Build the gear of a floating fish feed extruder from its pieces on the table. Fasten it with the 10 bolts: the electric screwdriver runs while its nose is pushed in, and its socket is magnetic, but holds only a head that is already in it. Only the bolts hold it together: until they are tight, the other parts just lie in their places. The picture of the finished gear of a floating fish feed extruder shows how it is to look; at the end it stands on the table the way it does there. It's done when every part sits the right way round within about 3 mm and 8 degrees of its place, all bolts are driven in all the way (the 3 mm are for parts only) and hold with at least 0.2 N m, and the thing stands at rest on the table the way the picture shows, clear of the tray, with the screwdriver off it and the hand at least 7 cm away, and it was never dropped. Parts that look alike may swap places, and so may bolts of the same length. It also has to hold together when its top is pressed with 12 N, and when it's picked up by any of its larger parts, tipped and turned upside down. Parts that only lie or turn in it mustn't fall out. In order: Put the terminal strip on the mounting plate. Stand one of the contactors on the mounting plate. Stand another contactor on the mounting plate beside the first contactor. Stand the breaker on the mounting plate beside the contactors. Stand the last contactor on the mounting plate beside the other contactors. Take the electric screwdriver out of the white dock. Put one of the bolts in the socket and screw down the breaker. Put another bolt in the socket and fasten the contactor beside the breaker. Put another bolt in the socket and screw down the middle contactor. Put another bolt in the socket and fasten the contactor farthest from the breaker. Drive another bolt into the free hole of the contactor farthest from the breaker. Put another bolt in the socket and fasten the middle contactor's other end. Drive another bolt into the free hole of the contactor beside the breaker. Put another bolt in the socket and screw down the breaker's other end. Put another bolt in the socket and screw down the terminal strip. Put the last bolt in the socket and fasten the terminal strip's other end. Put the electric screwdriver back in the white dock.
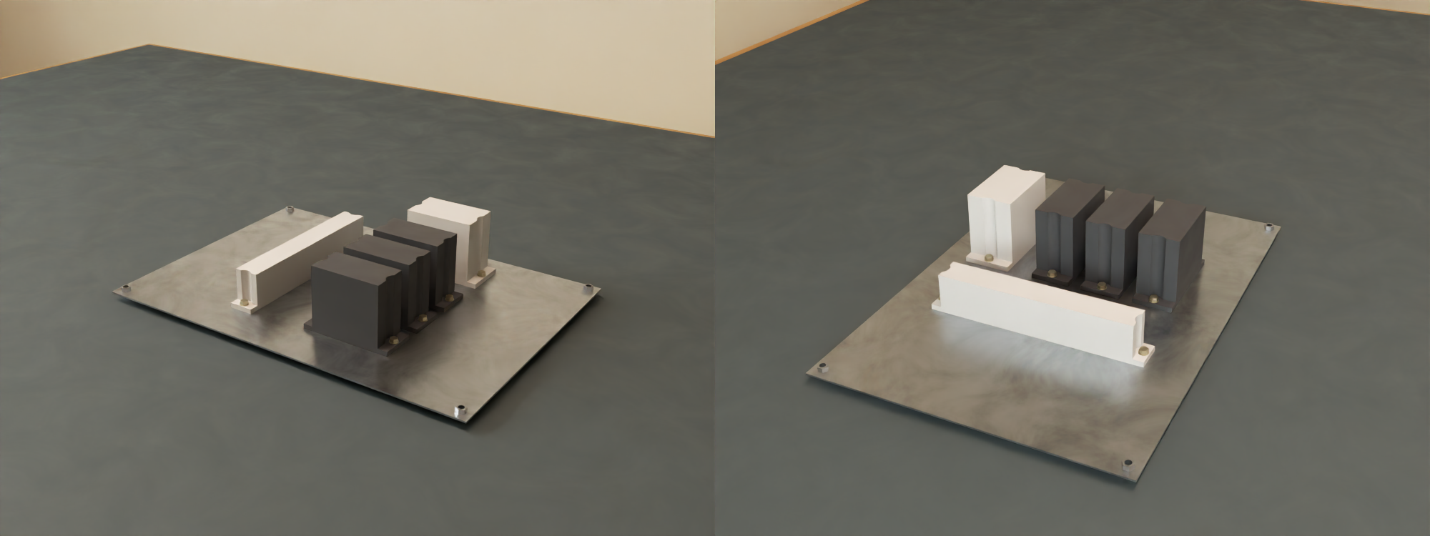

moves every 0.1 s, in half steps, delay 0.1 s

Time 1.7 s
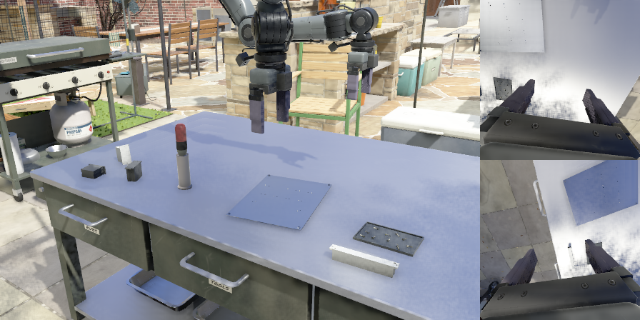C522 R515577493500600500559501581094e448481493 L589583585499600500559500580094e513538634

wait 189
B502502495
B507506486
B514512474
B521517463
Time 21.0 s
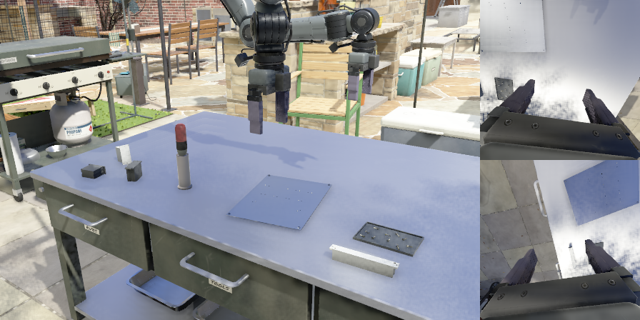C522 R514578491500600500562501579094e447481493 L590584581499600500562500579094e517538631

B526521453
B530524444
B535527437
B538530431
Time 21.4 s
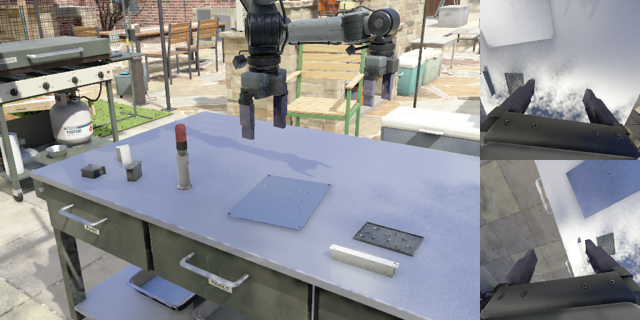C522 R509577479500600500573501568094e442481491 L598583556499600500573500568094e535538615

B540531428
B542532425
B542532425
B541531426
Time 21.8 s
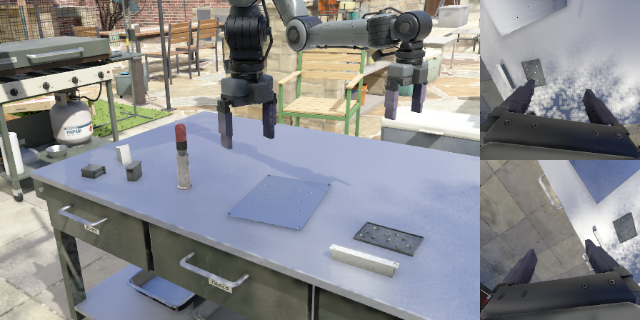C522 R499577463500600500587500550094e436481490 L603583518499600500587500550094e556538590

B539529430
B536527435
B532525442
B527522450
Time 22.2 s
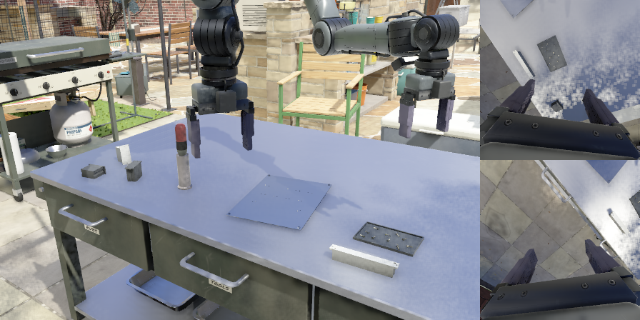C522 R486577451500600500595500530094e431481491 L599583482500600500595500530094e568538563

B521518460
B515513470
B510508482
B504503493
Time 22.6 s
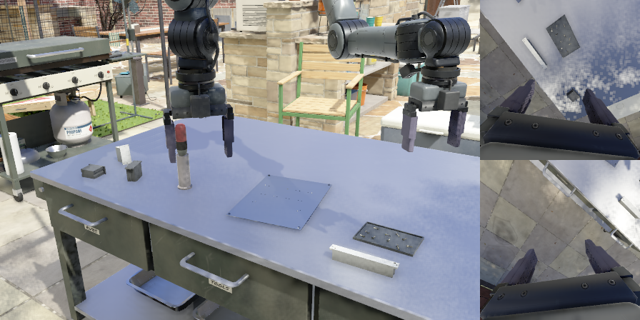C522 R478577445500600500598500519094e428481491 L594583464500600500598500519094e572538550

hold
hold
hold
hold
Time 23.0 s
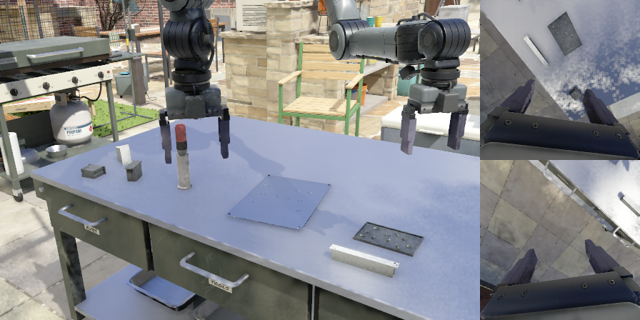C522 R477577445499600500598501519094e428481491 L594583463500600500598500519094e571538550

hold
hold
hold
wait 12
L498502499500506500500
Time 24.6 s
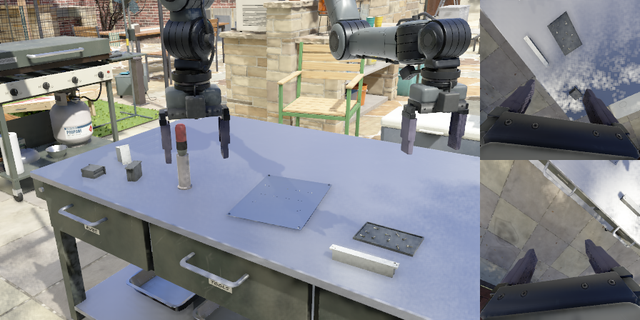C522 R478577445499600500598501519094e428481491 L594583463500600500598500519094e571538550

L494506500500516500500
L490512499500530500493
L485518500500546500500
L482522499500556500488
